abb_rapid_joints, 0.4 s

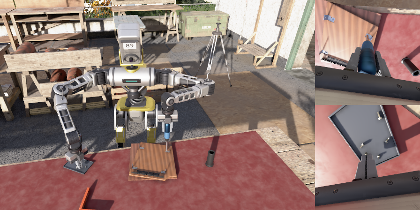R joints 96 37 -128 76 -75 58 160, 518 -273 30, 0 0 -100, -79 61 0, 2. L joints 95 58 -90 118 -86 92 -118, 383 224 189, -1 1 -100, -3 100 1, 32. Torso joints 376. Base. Camera 1407 168 1005, -85 0 -53, 0 100 0
T_ROB_R: MoveAbsJ [96.0,37.4,-127.6,75.6,-75.3,58.4,159.8], vmax, fine, tool0;
T_ROB_R: g_MoveTo 1.6;
T_ROB_L: MoveAbsJ [94.9,57.7,-90.1,118.2,-85.8,92.2,-117.9], vmax, fine, tool0;
T_ROB_L: g_MoveTo 32.4;
Set_torso [376.3];
Set_base [0.0,0.0,0.0];

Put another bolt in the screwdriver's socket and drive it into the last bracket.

T_ROB_R: MoveAbsJ [96.3,37.5,-127.6,75.8,-75.2,58.6,159.8], vmax, fine, tool0;
T_ROB_R: g_MoveTo 0.2;
T_ROB_L: MoveAbsJ [94.9,57.5,-90.1,118.1,-85.9,92.2,-117.8], vmax, fine, tool0;
T_ROB_L: g_MoveTo 22.4;
